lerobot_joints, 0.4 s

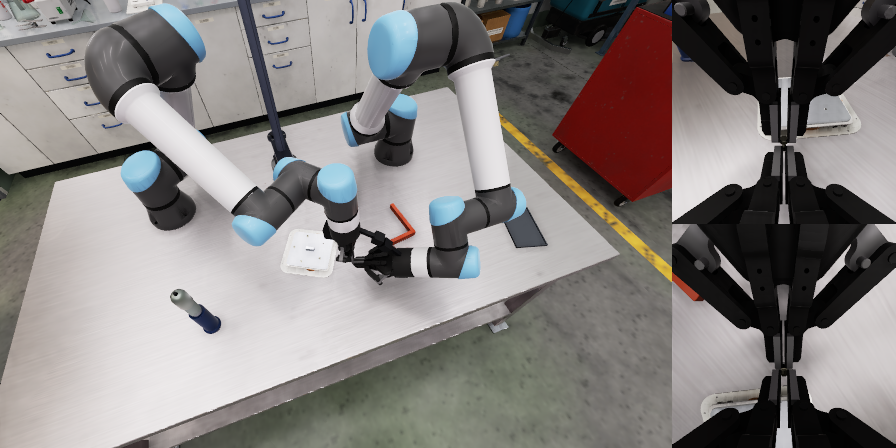R joints 37 26 97 127 88 -18, 483 76 104, 6 7 -100, 82 -58 1, 5. L joints 0 32 102 83 42 31, 503 105 75, -52 -75 -42, -82 57 0, 2. Camera 871 -69 829, -56 16 -81, 33 94 -4
{"right_j1.pos": 37.1, "right_j2.pos": 25.9, "right_j3.pos": 96.6, "right_j4.pos": 127.4, "right_j5.pos": 88.5, "right_j6.pos": -17.6, "right_grip.pos": 6, "left_j1.pos": 0.2, "left_j2.pos": 31.7, "left_j3.pos": 102.3, "left_j4.pos": 82.9, "left_j5.pos": 41.8, "left_j6.pos": 31.2, "left_grip.pos": 2}

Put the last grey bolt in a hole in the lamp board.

{"right_j1.pos": 37.1, "right_j2.pos": 25.9, "right_j3.pos": 96.6, "right_j4.pos": 127.5, "right_j5.pos": 88.5, "right_j6.pos": -17.6, "right_grip.pos": 0, "left_j1.pos": 0.2, "left_j2.pos": 31.7, "left_j3.pos": 102.3, "left_j4.pos": 82.9, "left_j5.pos": 41.8, "left_j6.pos": 31.2, "left_grip.pos": 27}
